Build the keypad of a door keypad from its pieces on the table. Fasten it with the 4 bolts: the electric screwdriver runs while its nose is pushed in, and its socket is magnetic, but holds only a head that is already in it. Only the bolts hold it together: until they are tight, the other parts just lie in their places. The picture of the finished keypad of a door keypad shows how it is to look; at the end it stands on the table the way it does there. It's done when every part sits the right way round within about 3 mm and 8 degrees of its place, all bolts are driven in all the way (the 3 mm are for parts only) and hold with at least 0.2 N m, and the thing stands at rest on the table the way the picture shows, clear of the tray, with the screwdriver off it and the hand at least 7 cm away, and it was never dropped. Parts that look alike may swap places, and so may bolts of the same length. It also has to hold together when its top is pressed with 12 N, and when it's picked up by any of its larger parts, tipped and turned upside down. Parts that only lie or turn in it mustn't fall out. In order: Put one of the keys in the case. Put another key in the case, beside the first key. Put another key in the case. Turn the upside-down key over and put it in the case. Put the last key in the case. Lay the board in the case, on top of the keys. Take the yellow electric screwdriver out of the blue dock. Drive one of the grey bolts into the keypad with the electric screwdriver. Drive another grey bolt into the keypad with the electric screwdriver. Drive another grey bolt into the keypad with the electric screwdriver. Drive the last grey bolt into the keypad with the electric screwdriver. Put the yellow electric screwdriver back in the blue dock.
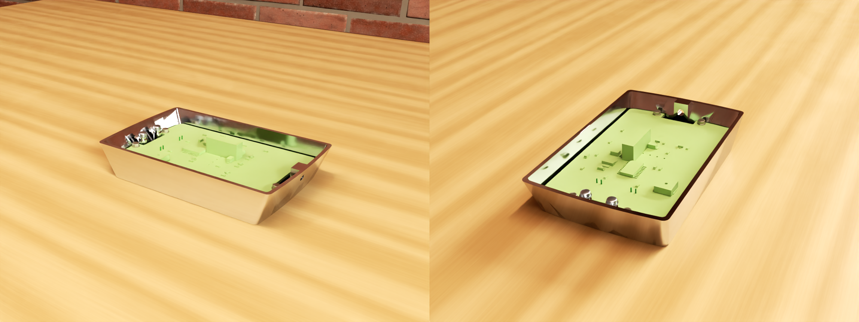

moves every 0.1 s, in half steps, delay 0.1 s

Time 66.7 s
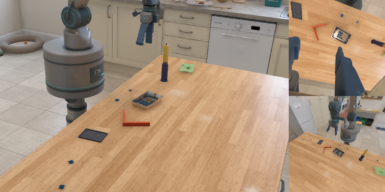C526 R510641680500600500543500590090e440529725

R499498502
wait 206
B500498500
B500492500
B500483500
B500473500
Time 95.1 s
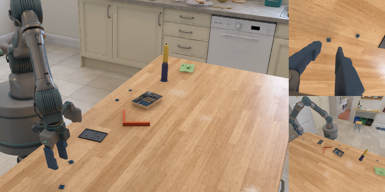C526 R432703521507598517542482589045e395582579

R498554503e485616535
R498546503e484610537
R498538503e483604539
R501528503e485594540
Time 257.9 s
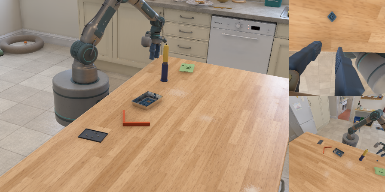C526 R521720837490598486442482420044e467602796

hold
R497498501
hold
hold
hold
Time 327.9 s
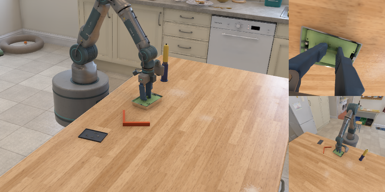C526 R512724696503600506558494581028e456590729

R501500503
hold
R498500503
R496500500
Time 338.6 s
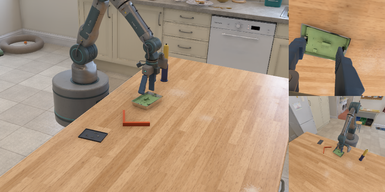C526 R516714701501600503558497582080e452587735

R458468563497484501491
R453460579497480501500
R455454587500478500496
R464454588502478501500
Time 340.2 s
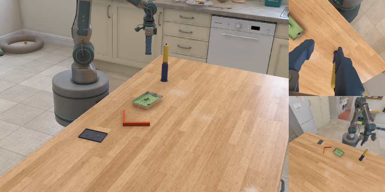C526 R514680767500600499499501600062e427580756

R528480534503492499500
R511488516503496499500
hold
hold
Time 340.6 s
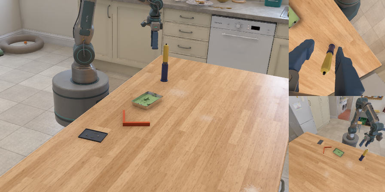C526 R520676775499600499492501600062e433580758

hold
hold
hold
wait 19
R503502499500500500496
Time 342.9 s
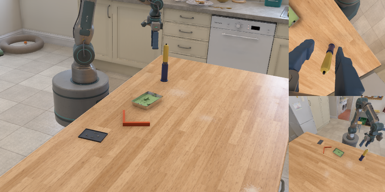C526 R521676775500600500492500600062e433580758

R513510501500502500500
R530524505500504500500
R544538509500506500507
R551546508500506500497
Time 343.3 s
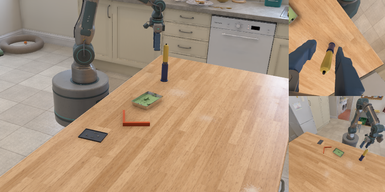C526 R525680776499600500494500600058e437581759

R552548504499506497500
R546544498499504497488
R536542494
R526534493501500498483
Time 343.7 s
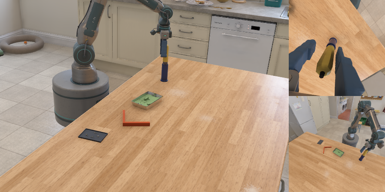C526 R536690776499600499497500600059e450585761

R511522493
R502510497
R497502498
hold
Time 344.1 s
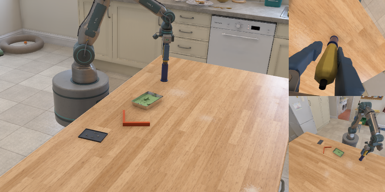C526 R539695775500600500497500600042e455587761

hold
R498496499500500500486
hold
hold
R497498501
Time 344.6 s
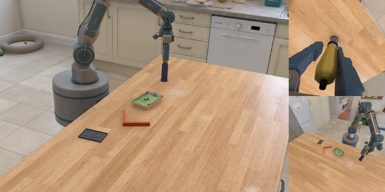C526 R539695775500600500497500600031e455587761

R497498501500500500490
R497498501500500500490
R497498501500500500490
hold
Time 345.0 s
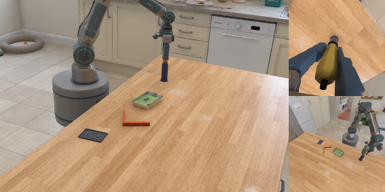C526 R539695775500600500497500600030e455587761

hold
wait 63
R497488501
R497474501
R497444501
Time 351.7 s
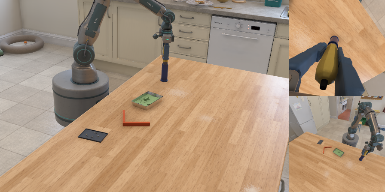C526 R539694775499600499497501600030e455587761

R499416497
R498396496
R495392497
R494408499
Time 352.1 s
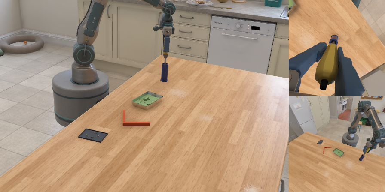C526 R539680775500600500497500600030e450585760

R497428501
R499446502500500500500
R498454499
R491472485
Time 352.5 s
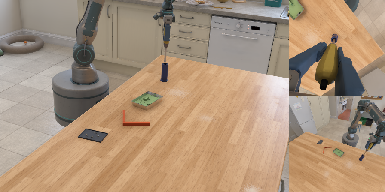C526 R538664776500600500497500600030e446583760

R482492468
R470502442
R460504421500502500500
R449504407
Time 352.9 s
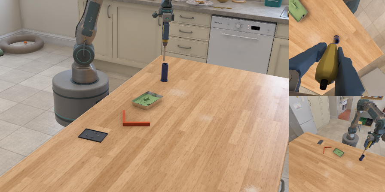C526 R536662769500600500497500600030e443582758

R447508403498502499500
R447508403497502501500
R450508406497504501500
R450510406
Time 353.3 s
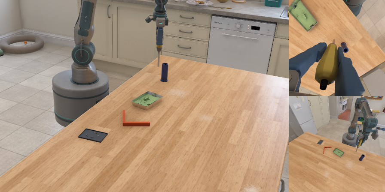C526 R526664750500600501499499600030e433580754

R449512404497502501500
R449510404497502501500
R449508404
R447508403497502501500
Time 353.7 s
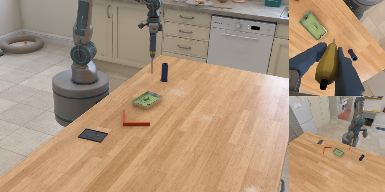C526 R516667730500600501500499600030e427580752

R448510402
R449510400497502501500
R451508401
R451506401496502502500
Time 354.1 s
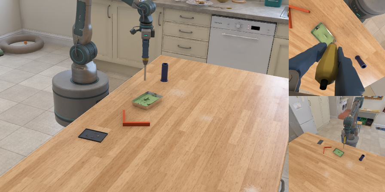C526 R506670710501600501502499600030e425579751

R451506401496502502500
R451508401497502501500
R450510403497504501500
R451510401
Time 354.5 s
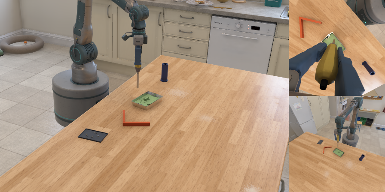C526 R496672690501600501503499600030e426580747

R451508401
R449508400
R449508400497502501500
R452508404
